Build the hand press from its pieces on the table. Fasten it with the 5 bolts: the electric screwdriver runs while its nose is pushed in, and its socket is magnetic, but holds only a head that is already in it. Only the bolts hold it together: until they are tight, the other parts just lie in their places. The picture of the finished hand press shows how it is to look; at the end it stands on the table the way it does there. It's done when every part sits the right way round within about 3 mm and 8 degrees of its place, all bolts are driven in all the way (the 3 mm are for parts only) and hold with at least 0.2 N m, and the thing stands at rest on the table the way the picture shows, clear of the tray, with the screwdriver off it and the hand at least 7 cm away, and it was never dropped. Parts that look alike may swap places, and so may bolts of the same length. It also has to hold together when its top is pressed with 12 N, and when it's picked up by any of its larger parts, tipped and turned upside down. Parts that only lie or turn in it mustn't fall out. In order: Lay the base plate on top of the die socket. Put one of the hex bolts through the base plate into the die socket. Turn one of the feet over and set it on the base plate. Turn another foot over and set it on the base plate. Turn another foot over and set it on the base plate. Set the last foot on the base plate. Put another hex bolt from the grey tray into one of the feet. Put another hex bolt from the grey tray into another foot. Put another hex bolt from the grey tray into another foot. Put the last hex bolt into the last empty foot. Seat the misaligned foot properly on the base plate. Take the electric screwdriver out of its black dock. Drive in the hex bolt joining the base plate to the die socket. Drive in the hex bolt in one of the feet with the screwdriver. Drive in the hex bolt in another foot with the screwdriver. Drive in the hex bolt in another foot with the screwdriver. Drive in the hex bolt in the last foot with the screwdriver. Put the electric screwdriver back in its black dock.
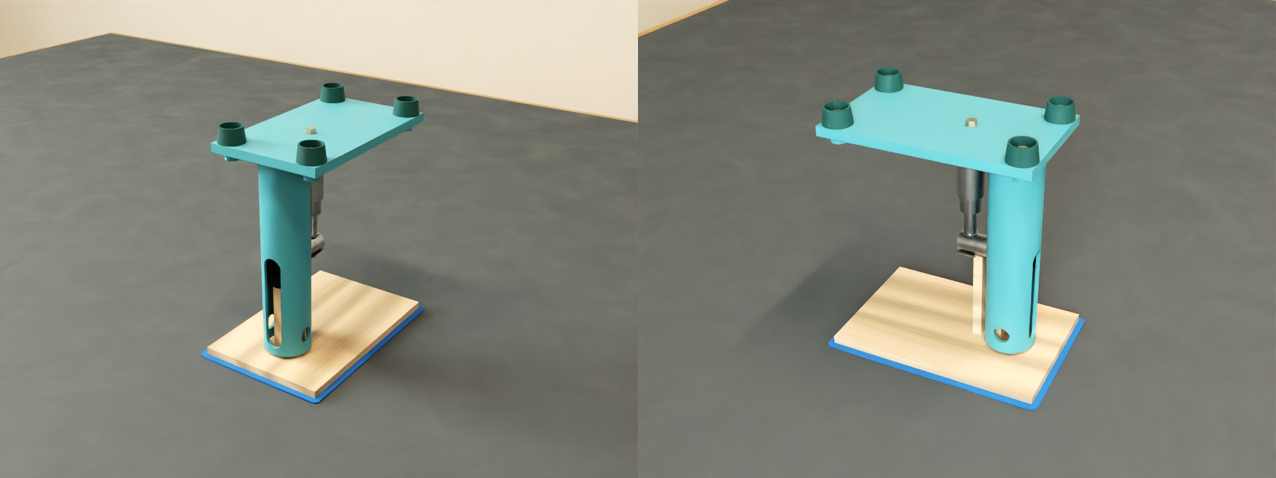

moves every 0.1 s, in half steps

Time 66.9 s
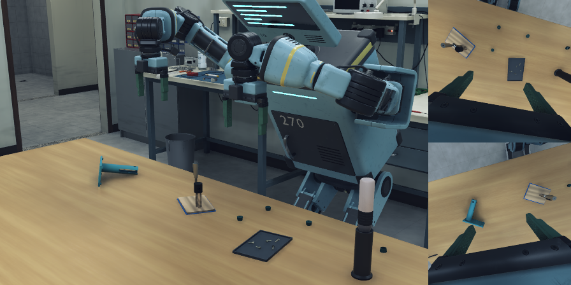C516 R450589699500600500571500429110e470535774 L520594613500600501571500429110e588564586

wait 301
R500502500 L500502500
hold
Re498490499
hold
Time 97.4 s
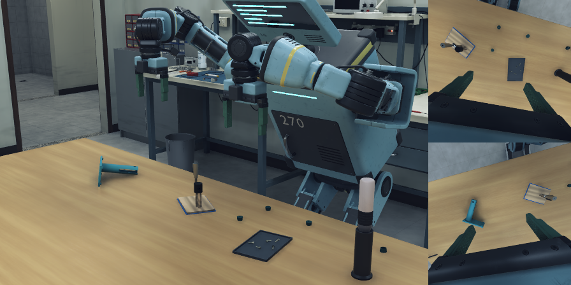C516 R450589699500600500571500429110e470534774 L520594613500600501571500429110e588564586

Re497482500 Le506488499
R500504500e496478499 L500504500e506486499
Re497472500 Le507480500
Re497474498 L500506500e507484500
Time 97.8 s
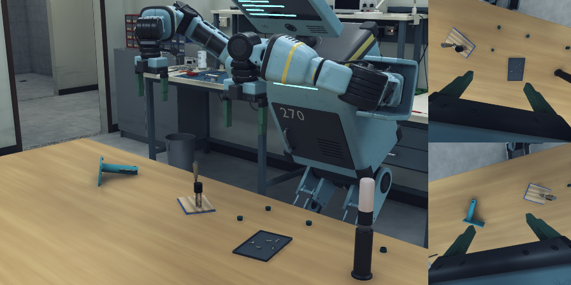C516 R450589699500600500571500429110e469530774 L520594613500600501571500429110e589561586

R500502500e497470498 L500504500e507480500
Re498468496 Le508476503
Re496464495 Le509474505
R500502500e498462493 Le508474506
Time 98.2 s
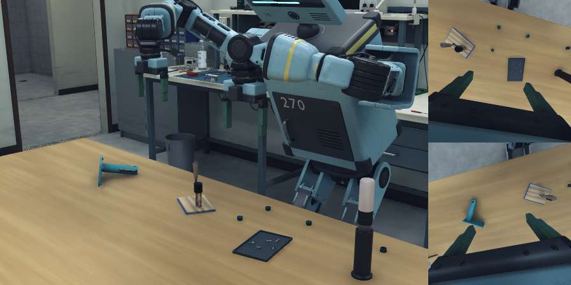C516 R450589699500600500571500429110e469523773 L520595613500600501571500429110e590556587

Re499458492 Le510470507
Re499460489 Le510470510
Re500460490 L500502500e510470513
Re501460488 Le509470515
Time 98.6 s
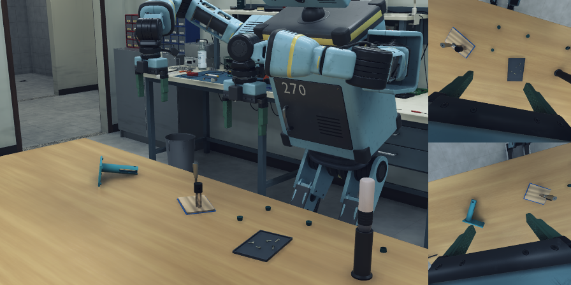C516 R450589699500600500571500429110e469514771 L520595613500600501571500429110e592549589

Re503462487 Le509470517
Re505466486 Le508470519
R500498500e507468488 L500498500e508472519
Re507476488 Le507478520
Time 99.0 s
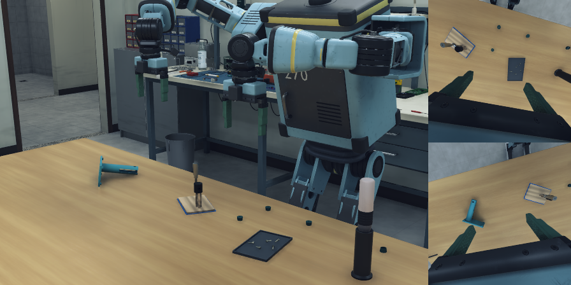C516 R450589699500600500571500429110e470506768 L520595613500600501571500429110e594543593

Re507480490 Le505478519
R500496500 L500496500e504480518
Le503488515
R500496500
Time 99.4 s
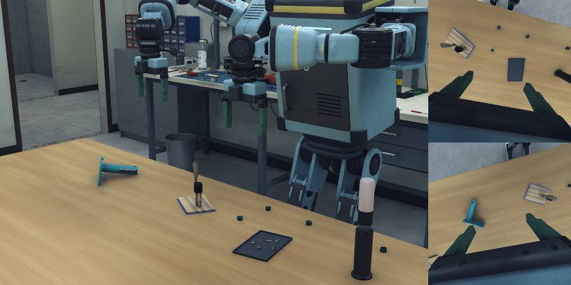C516 R450589699500600500570500429110e471502766 L520594613500600501571500429110e595539597

R500496500 L500496500
hold
R498494499 L498492499
hold
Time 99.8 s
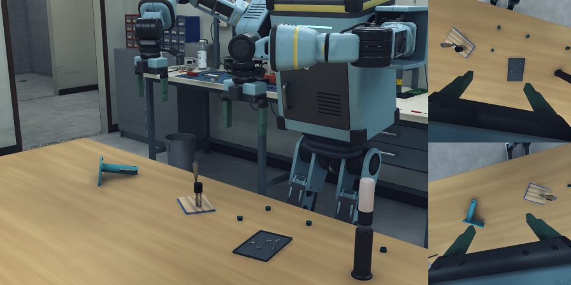C516 R450589699500600500571500429110e471502766 L520594613500600501571500429110e595539597

hold
L500498500
hold
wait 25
B501499500
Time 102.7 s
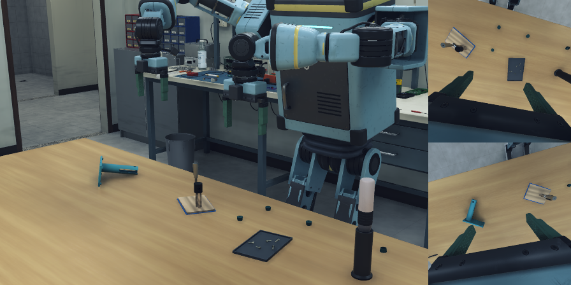C516 R450589699500600500571500429110e471502766 L520594613500600501571500429110e595539597

B504495500
B510488500
B517480500
B523474500
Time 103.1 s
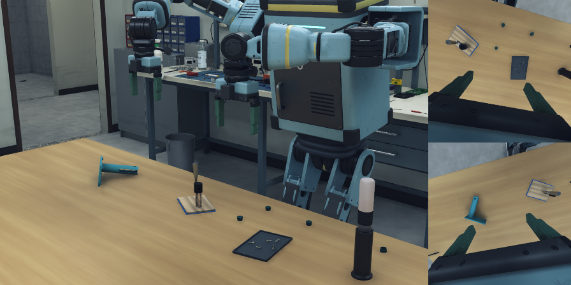C516 R442588700500600500571500429110e465502767 L512594614500600501571501429110e589539598

B527470500
B529468499
B529468499
B527469500
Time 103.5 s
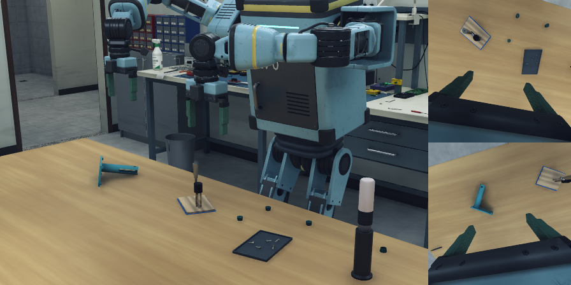C516 R423589701500600500570500429110e447502768 L493594615500600501571500429110e571539599

B524473500
B519478500
B513485500
B507492500
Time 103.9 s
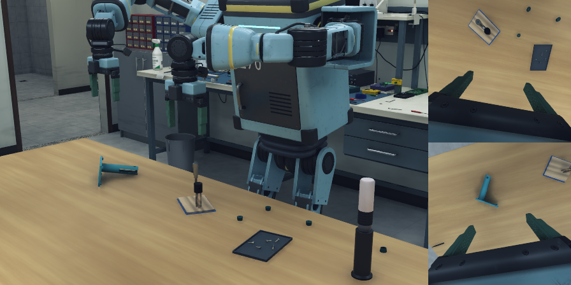C516 R411589702500600500570500429110e434502769 L481594616500600501571500429110e558539600

hold
hold
hold
hold
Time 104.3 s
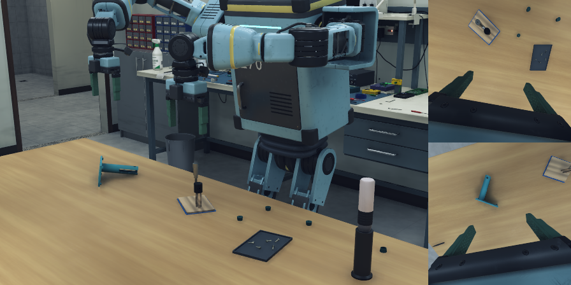C516 R412588702500600500570500429110e434502769 L482594616500600501571500429110e557539600

hold
hold
hold
hold
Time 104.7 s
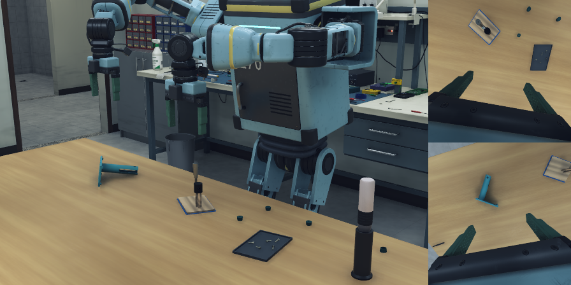C516 R412589702500600500570500429110e433502769 L482594616500600501571500429110e557539600

hold
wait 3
R498498503
R494494508
R492492514500502503500
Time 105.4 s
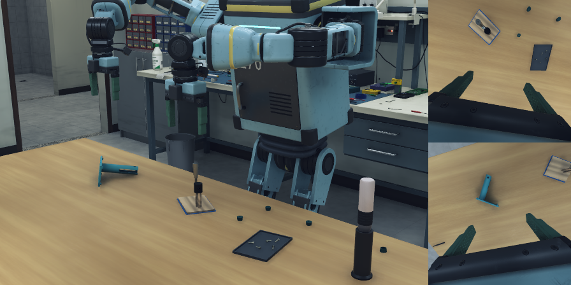C516 R411588703500600500570500429110e433502770 L481594616500600501571500429110e557539600

R488488519
R487484523502504501500
R484480528503504502500e510488520
R482480534502504504500
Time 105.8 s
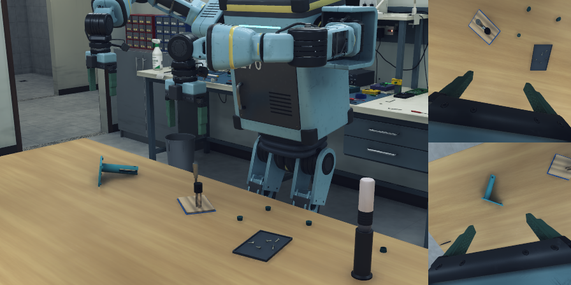C516 R408585708498600501569502427110e435501774 L481594616500600501571500429110e557539600

R480476540502506504500e514486531
R481480548503506502500 Le499508494
R481472548502506504500e516488538
R483480555503506502500 Le498510493
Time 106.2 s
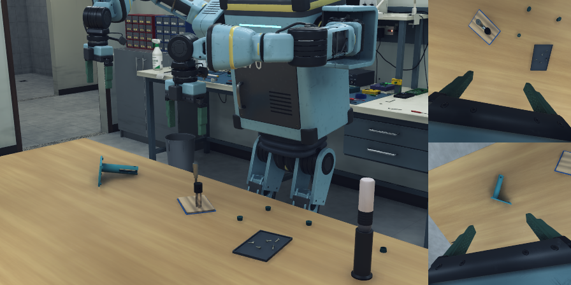C516 R404581718496600503565505424110e437500781 L482596616501600501571500429110e557539600

R480460553499506504500e525484547
R488484561503508500500
R488474561500508500500e522496550
R492478562500508500500
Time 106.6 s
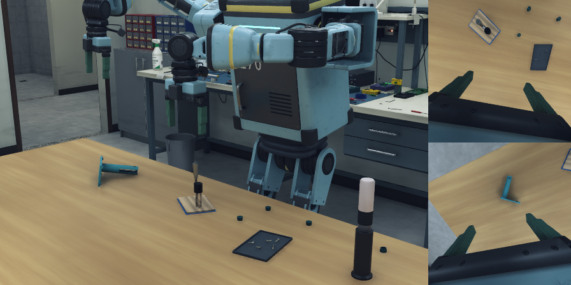C516 R400574730494600502561505421110e442498793 L481594615500600501571500429110e557539600

R495482562501506498500
R500490563501506496500e521514549
R502490560498506496500
R507494556496504495500
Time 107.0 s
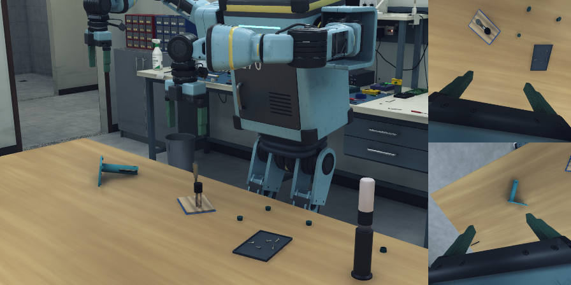C516 R400571742496600502558504419110e446501804 L481595616500600501571500429110e557539599

R509494550496502495500
R515504547496500492500
R517508541497498490500
R518510532495498491500e510536536
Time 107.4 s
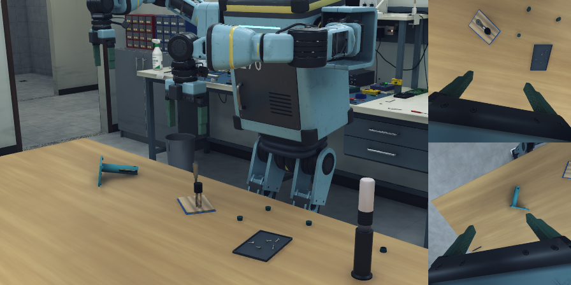C516 R402571752501600498557498418110e450508814 L481594616500600501571500429110e557539599

R522512524495496491500e509546535
R521516519495492491500e505548529
R521524511496490489500e500552520
R519516502493490492500e499550517
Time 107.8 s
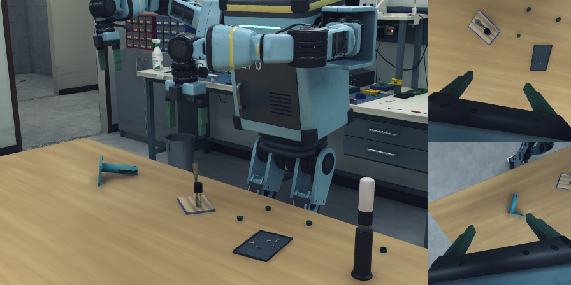C516 R407574757508599494560490421110e451518820 L482595616500600501571500429110e557539600

R518524493493488492500e493554510
R513522487494488495500e491552505
R509526482495490496500e484552498
R507526475495492496500
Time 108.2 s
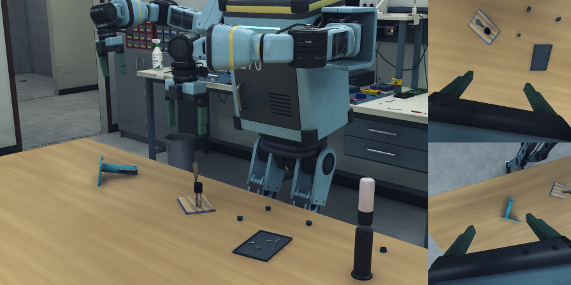C516 R410579755514599490567483427110e449529822 L482594616500600501571500429110e557539600

R503522470497494498500e480546487
R502526464498494496500 Le498508496
R499514462497492500500
R503522460501492498500
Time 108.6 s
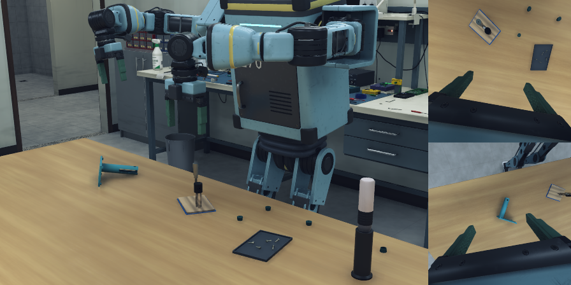C516 R411585748517598489570480431110e444538817 L482596616501600501571500429110e557540600

R499496456499492504500e478524473
R502504458500490503500
R501506453502490504500e472514464
R500504454504490505500
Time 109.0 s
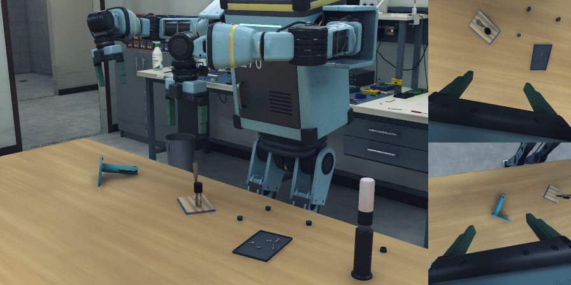C516 R411585739515598490575482436110e439543811 L481594616500600501571500429110e557538600

R498494460502490507500e477504467
R500488464502492507500
R500490467505492506500e482494468
R499492469505492506500
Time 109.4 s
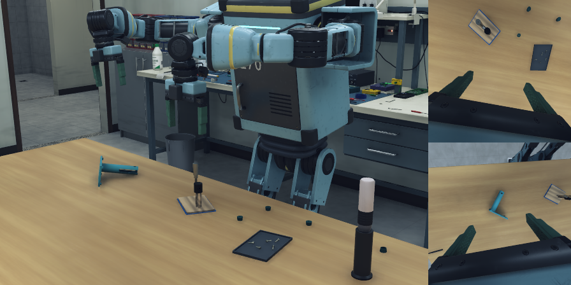C516 R411584732511599493579487440110e435543804 L481594616500600501571500429110e557539599

R498488470504494508500
R498492476504494508500e487492477
R499488479502494507500
R499488482502494507500e490488480
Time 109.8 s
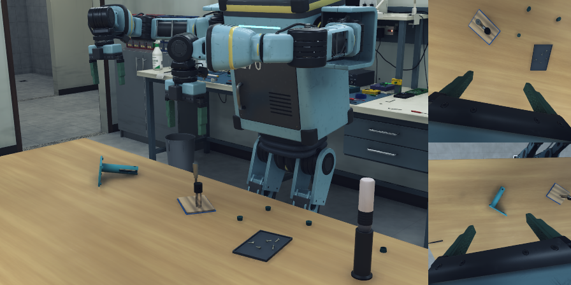C516 R410581725505600497583494445110e432541798 L481594616500600501571500429110e557539599

R498490483504496505500
R498490486504498505500
R499494489502498504500e496490489
R498494493502498504500
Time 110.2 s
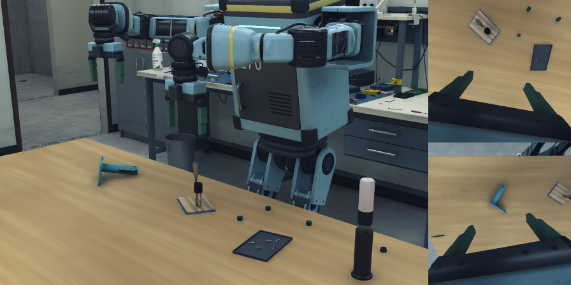C516 R410579722501600499585499447110e430540795 L481594616500600501571500429110e557539600

R498496496
R501500498
hold
hold
hold
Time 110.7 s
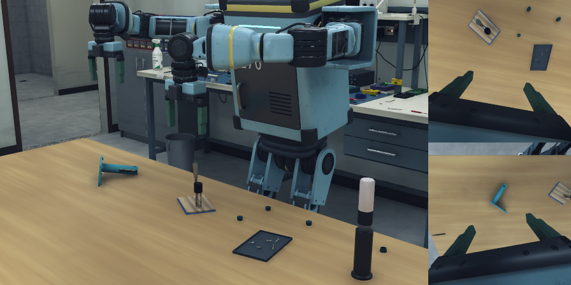C516 R410579721500600500585500447110e430539794 L481594616500600501571500429110e557539600

hold
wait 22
R500500500500500500482
R496512499500502500500 L511502499
R489530501503506500472 L529508495
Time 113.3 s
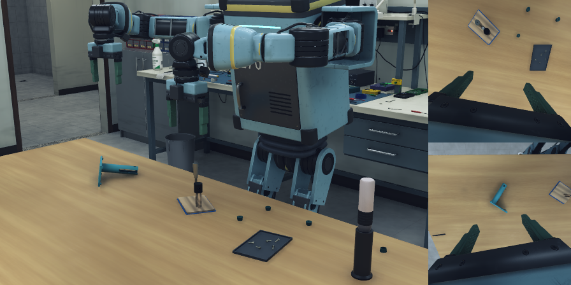C516 R409580721500600500584500446085e430539794 L483594615500600501571500429110e558539599

R482554504505516496500 L554514489
R475574506508526493483 L572518485
R474588508510534490500 L585520482
R475594509514540488486 L591524480
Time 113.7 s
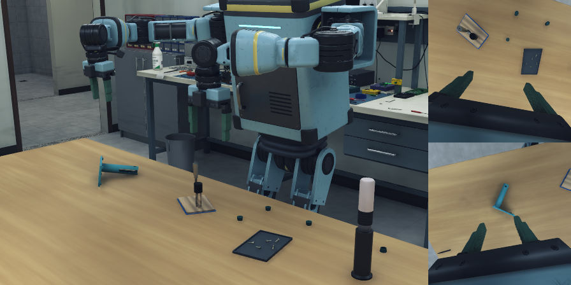C516 R404597723507600506571499430054e429543792 L499598612500600500571501429110e572541594

R478598509514546485500 L596524480
R481598508512548484500e492526468 L596524480
R487598507509546485500 L595524482
R491598505508544483500 L593524484
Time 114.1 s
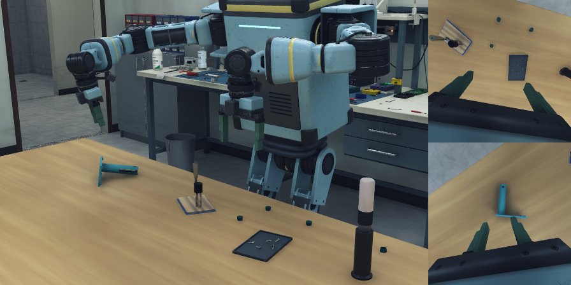C516 R401615724521597510546500411047e428550785 L517603608500600500571500429110e592543590

R499600504507540485500 L591522484
R506600505505536486500 L586520483
R515592507502526491500 L572518485
R522582507501514496500 L557514488
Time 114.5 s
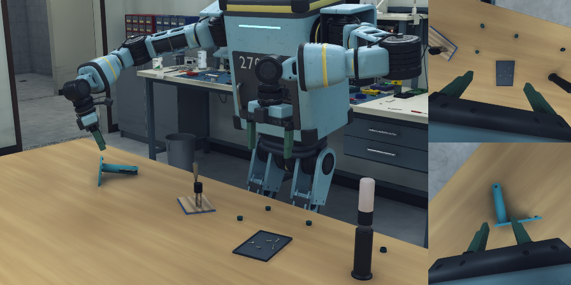C516 R403639726533594507520500402047e428559779 L537608605500600500571501429110e611545591

R521566506e504520495 L536508492
R516548502500502500500 L515504497
R509524502
R503510502
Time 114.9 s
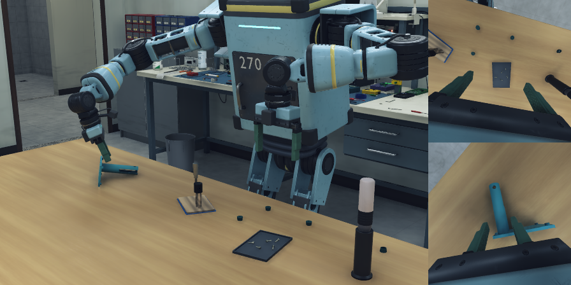C516 R406648726534594507519500402047e429563779 L540609604500600500571500429110e616545592

hold
R500500500
hold
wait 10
R500500500500500500496
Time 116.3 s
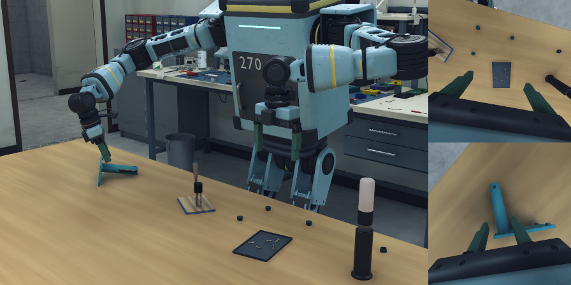C516 R406648726534594506519500402047e429563779 L540609604500600500571500429110e616545592

R506510499
R512524497
R517538498498500499500
R517544501
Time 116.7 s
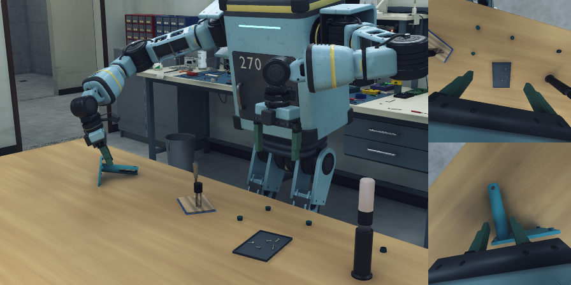C516 R408652726534594506519500402043e429565778 L540609604500600500571500429110e616545592

R516540502
R512528501
R507514500
R503506500
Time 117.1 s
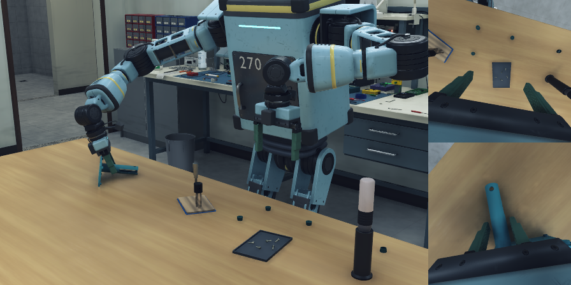C516 R410659726534594506519499402043e430568777 L540609604500600500571500429110e616545592

hold
R500500500500500500460
R500500500500500500460
R500500500500500500460
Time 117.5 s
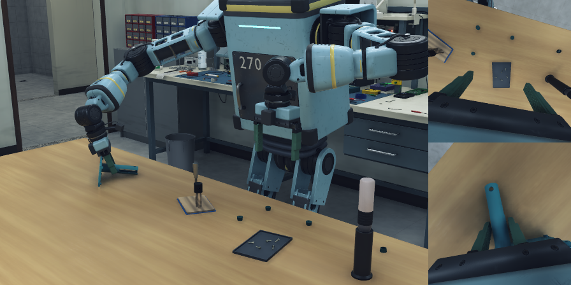C516 R410659726534594506519499402037e430568777 L540609604500600500571500429110e616545592

R500500500500500500470
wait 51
R500498500
R500490500
R501476498
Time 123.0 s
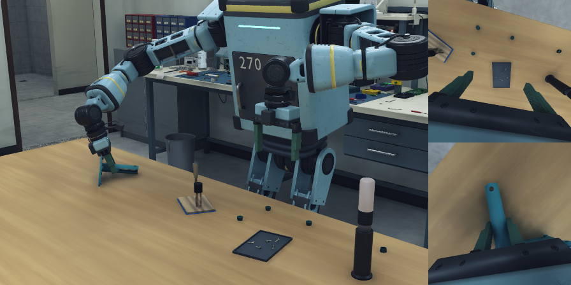C516 R411658727535594507519500402030e430568778 L540609604500600501571500429110e616545592

R498454496499498502500
R499436494498496503500
R507426485497486508500
R518426473496472512500e493462515
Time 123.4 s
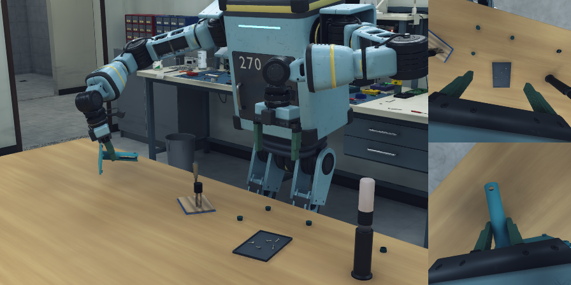C516 R412645724530595508526500404030e429563781 L540608604500600500571500429110e616545592

R529432456492460517500
R537440445491454518500
R540452442488450519500
R537460445487450517500
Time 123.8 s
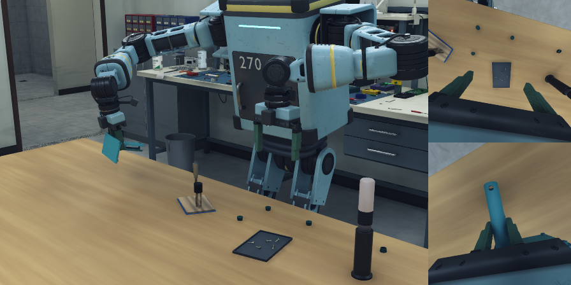C516 R419634713514599510558500419029e428557781 L540609604500600501571500429110e616545592

R537464445485450516500
R536470447483450515500
R535472444479450514500e495490486
R534474446479450511500
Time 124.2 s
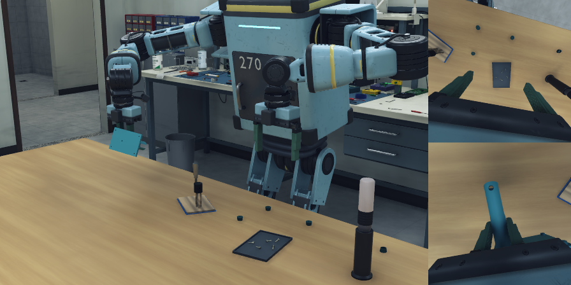C516 R427628702501600500584500446030e427556777 L540609604500600501571500429110e616545592

R535474448479450511500
R535476448478450509500
R535478448478450506500
R535478448476450505500
